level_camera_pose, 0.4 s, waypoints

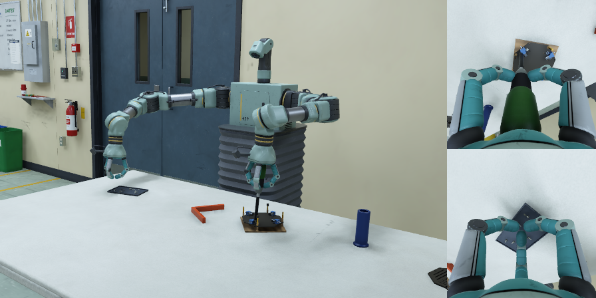R -459 477 1798, -4 99 -13, 21 13 97, 10, tips 0 -13 132, 11 7 133, -11 6 133. L 130 389 1395, -5 100 3, -69 -6 72, 23, tips 0 20 132, 17 -10 131, -17 -10 132. Base. Camera 538, 1 18 98, 100 -3 0
R385619700496599487521513597010t500500500i500500500m500500500 L532597599495600503431494572023t500500500i500500500m500500500 B500500500

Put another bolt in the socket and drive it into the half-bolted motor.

L532597598494600503431494572009t501484489i478515481m519511485
